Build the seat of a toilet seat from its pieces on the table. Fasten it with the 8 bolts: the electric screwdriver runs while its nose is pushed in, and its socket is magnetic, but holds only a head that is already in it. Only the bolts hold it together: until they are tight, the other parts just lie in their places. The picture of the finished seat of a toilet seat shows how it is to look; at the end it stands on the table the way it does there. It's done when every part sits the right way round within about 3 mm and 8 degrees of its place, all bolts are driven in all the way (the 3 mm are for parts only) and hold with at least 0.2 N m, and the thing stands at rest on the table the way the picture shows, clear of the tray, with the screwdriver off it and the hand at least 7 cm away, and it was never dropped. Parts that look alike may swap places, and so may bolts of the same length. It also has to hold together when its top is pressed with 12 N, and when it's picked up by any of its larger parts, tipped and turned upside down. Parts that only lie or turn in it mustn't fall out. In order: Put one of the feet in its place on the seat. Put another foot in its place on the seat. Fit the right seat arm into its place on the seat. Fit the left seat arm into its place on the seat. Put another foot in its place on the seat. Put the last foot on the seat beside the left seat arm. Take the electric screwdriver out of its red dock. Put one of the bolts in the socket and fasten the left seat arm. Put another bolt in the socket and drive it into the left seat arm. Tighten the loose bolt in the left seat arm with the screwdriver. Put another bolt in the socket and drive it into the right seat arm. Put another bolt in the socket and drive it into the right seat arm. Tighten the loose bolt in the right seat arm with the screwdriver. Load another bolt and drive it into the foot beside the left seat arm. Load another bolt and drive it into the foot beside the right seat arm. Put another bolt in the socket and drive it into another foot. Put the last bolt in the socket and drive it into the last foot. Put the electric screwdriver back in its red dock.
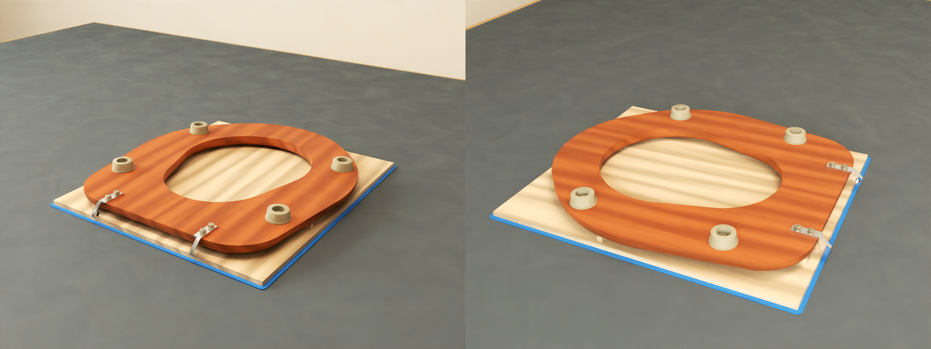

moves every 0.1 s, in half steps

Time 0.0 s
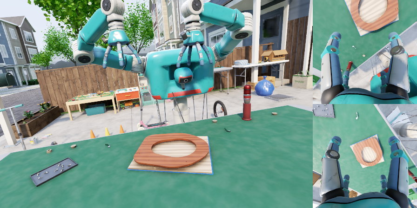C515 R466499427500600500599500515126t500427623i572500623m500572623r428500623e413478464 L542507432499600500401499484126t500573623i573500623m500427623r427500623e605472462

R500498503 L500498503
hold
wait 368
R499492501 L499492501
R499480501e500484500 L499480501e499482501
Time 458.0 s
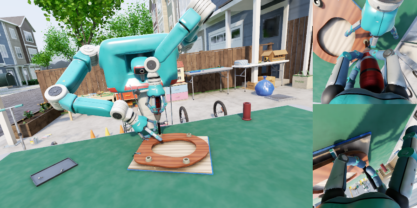C515 R488587440563573528566431529008t500492608i596500608m500513611r404500609e386527436 L496557437498600501405498531023t500523622i513500621m500487621r475500624e551455436

L499482501
Rt500487507
Rt500490506 Li473500476m500530473r545500466
Rt500489506
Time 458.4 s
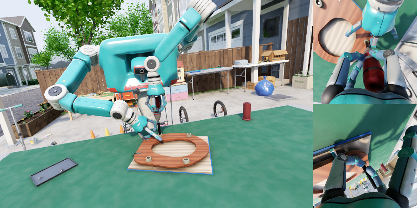C515 R488587440563573528566431529010t500489610i596500608m500513611r404500609e386527436 L496556436498600501405497531017t500523621i506500617m500492618r471500625e551455436

L499490507
Rt500489506 L497494509i476500478m500528475
R500504503t500488506 L497496509
R500494503
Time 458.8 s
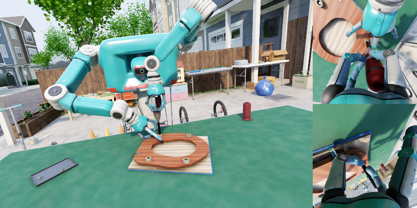C515 R489586440563573528566431529012t500488611i596500608m500513611r404500609e386527436 L496556436498600501405497531016t500523622i505500616m500493618r470500625e552454436

R499484501t500489506 L499498510i477500479m500526476
R497474500
R499476504t500496502
R502486504t500505497
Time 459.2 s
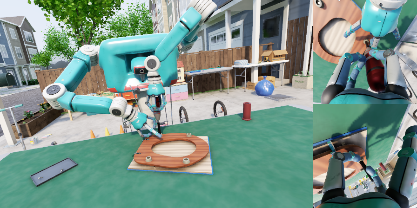C515 R488582440563572528566431529022t500478616i596500608m500513611r404500609e385525436 L496556436497600501405497531016t500523622i505500616m500493618r470500625e552454436

Rt500509495 Li477500480m500526477r548500465
hold
hold
Rt500502499
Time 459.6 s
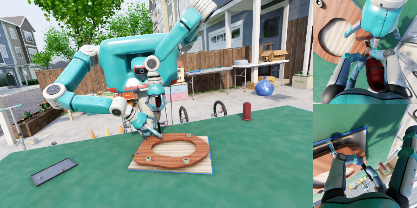C515 R488582440564572528566430529013t500486611i596500608m500513611r404500609e385525436 L496556436497600501405497531016t500523622i505500616m500493618r470500625e552454436

hold
Lt500476487i483500486m500521483r543500473
Rm500500501 Lt500481491i488500492m500516489r537500480
L499500504t500483492i490500493m500513491r535500482
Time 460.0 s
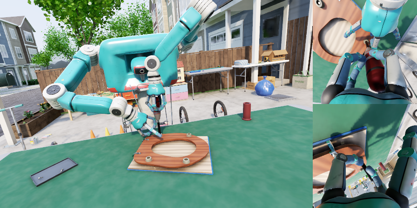C515 R489582440564572528566430529012t500487611i596500608m500513611r404500609e385525436 L496556436497600500405497531016t500523622i505500616m500493618r470500625e552454436

Lt500491497i502500501m500500499r523500491
Lt500501501i517500506m500485505r508500497
Lt500505501i522500506m500480505r503500498
Lt500505501i520500505m500480505
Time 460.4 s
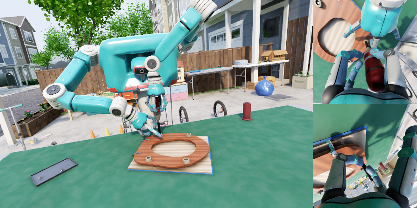C515 R489582440564572528566430529012t500487611i596500608m500513612r404500609e385525436 L496556437497600501405497531033t500526623i520500621m500480622r470500624e552454436

Lt500504500m500488502
Rm500501499 Lt500502501i505500501m500495501r503500499
Lr503500499
Li499500500m500501500r503500499
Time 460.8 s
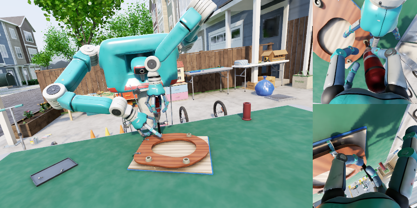C515 R488582440564572528566430529012t500487611i596500608m500512611r404500609e385525436 L496556437497600501405497531044t500529624i528500623m500472623r471500623e552455436

L497498503t500495498i494500498m500507498r507500498
L496500504t500492497i490500497m500510497r511500497
L496504504499500499500t500494498i494500498m500507498r508500498
Rm500501501 L496504507t500497499i499500500m500501500r506500499
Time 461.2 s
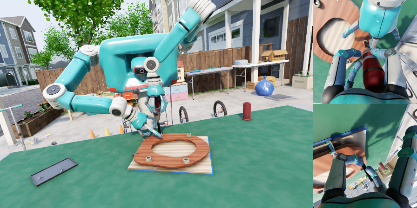C515 R488582440564572528566430529012t500487611i596500608m500512610r404500609e384525436 L496557437497600501405497531034t500527623i520500621m500480621r473500623e551455436

L497504506500500497500t500499500i503500501m500497501r504500499
Rm500502501 L499502504i504500501m500496501r502500499
Rm500500501 Lt500501500i504500501m500496501
Rm500499500 Lt500499500i502500501m500498501r501500500
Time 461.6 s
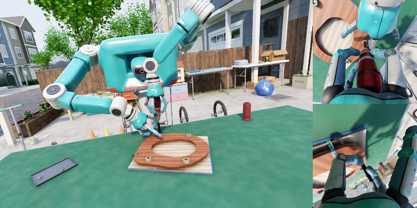C515 R489582440564572528566430529013t500487611i596500608m500514611r404500609e385525436 L496558438498600501405498531036t500527623i524500622m500477622r475500622e549456436

Rm500499500 Lt500496499i497500499m500503499r504500499
Lt500486495i482500493m500518493r518500493
Lt500476488i469500482m500531481r532500482
Lt500471482i464500474m500536473r538500472
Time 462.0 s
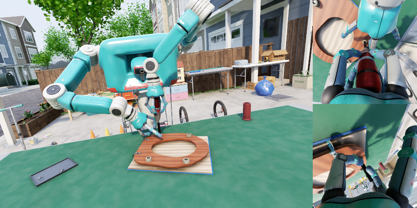C515 R489582440564572528566430529012t500487611i596500608m500513611r404500609e385525436 L496558438498600501405498531029t500524622i519500620m500481621r477500621e549456436

L499496501i466500475m500534474
Li467500476m500533476
hold
hold
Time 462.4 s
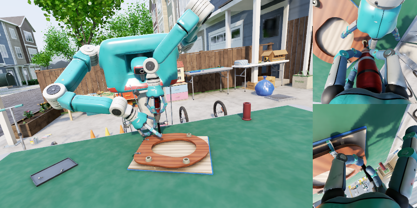C515 R489582440564572528566431529012t500487611i596500608m500513611r404500609e385525436 L495558438498600501405498531029t500524622i519500620m500481620r477500621e549456436

hold
hold
Lm499533476
R499498501 Lm499533476
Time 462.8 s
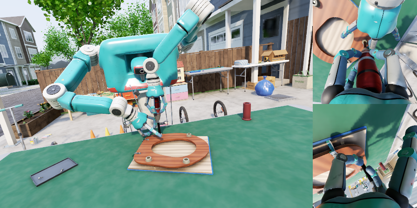C515 R489582440564572528566431529012t500487611i596500608m500513611r404500609e385525436 L495558438498600501405498531029t500524622i519500620m500481620r477500621e549456436

R499502501 Lm499533476
R500510500 L500494503m499533476
R500516500 Lm499533476
R499520501 L500492503i468501476m499533476r538501472
